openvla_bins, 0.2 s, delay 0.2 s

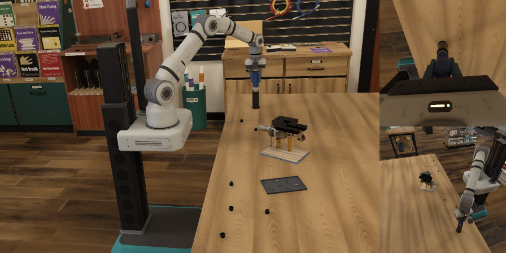R 376 -265 2152, 8 92 39, 98 0 -20, 34. Base. Camera 758, -7 -92 -38

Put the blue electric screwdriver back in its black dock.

128 129 128 128 128 128 1 128 128 128
